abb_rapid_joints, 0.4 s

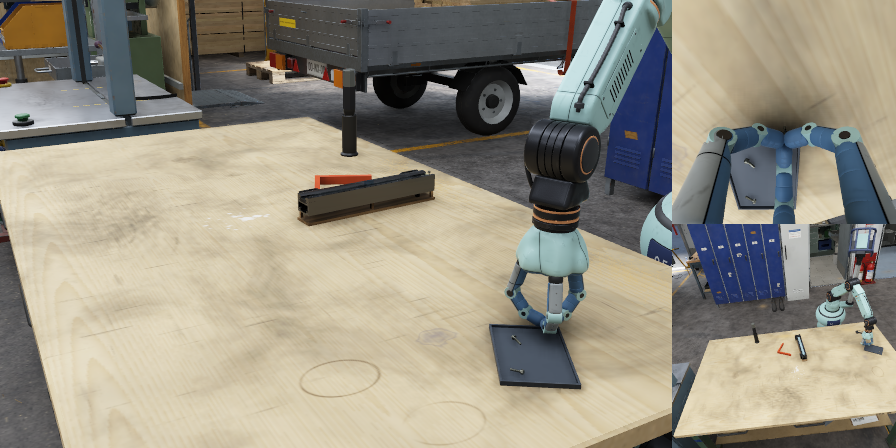R joints -16 35 90 -4 45 -98, 505 156 7, 1 1 -100, -45 89 0, 1, tips 0 -8 132, 8 4 132, -7 4 132. Torso joints 155. Base. Camera 1168 827 489, -42 -84 -34, -89 45 -1
MoveAbsJ [-16.3,34.7,89.6,-4.3,44.9,-97.8], vmax, fine, tool0;
g_MoveTo 1.1;
Set_thumb [0.0,-8.2,132.2];
Set_index [7.8,4.4,131.6];
Set_middle [-7.3,4.4,132.2];
Set_torso [155.0];
Set_base [0.0,0.0,0.0];

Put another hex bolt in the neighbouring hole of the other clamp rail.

MoveAbsJ [-16.4,34.5,89.5,-4.2,45.2,-97.8], vmax, fine, tool0;
g_MoveTo 0.0;
Set_thumb [0.0,-6.2,131.2];
Set_index [6.0,4.1,130.8];
Set_middle [-4.7,2.6,131.0];
Set_base [0.0,0.1,0.0];
